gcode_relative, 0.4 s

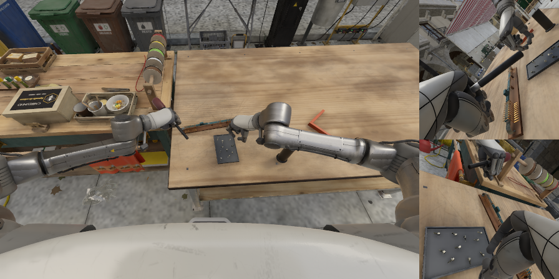R 519 -118 58, 0 1 -100, 57 82 0, 1, tips 18 38 122, 19 64 124, 7 47 80, -11 44 71. L 582 146 73, 41 -27 -87, -40 80 -44, 0, tips 23 -67 114, 22 -45 68, 6 -43 69, -11 -39 64. Base. Head 0 58. Camera 124 1 682, 53 0 -85, 0 -100 0

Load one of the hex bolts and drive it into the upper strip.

T1 G91 G1 X-2.3 Y3.6 Z-1.1 A0.0 B0.1 C5.0 S1.6
